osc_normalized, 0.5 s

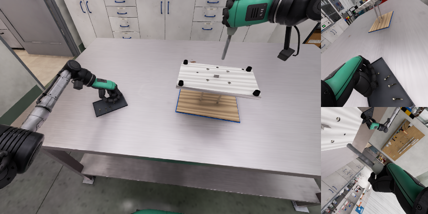R 683 -143 358, 98 15 -11, -17 97 -17, 0, tips 35 64 103, 20 38 67, 5 36 67, -9 33 63, -22 32 60. L 593 296 1, -14 -11 -98, -51 86 -3, 0, tips 18 -40 105, 19 -53 107, 7 -45 63, -11 -43 56, -22 -42 51. Base. Head 7 39. Camera 159 10 490, 65 9 -75, 11 -99 -2

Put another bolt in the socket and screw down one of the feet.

[0.000, 0.000, 0.000, 0.000, 0.000, 0.000, 1.00, 0.000, 0.000, 0.000, 0.000, 0.000, 0.000, 0.000, 0.000, 0.000, 0.007, 0.000, 0.000, 0.005, 0.000, -0.007, 0.003, 0.002, 0.006, 0.000, 0.000, 0.000, 1.00, -0.002, -0.007, 0.003, 0.000, 0.000, 0.000, 0.000, 0.000, 0.000, 0.000, 0.000, 0.000, 0.000, 0.000, 0.000, 0.000, 0.000, 0.000, 0.000, 0.000]
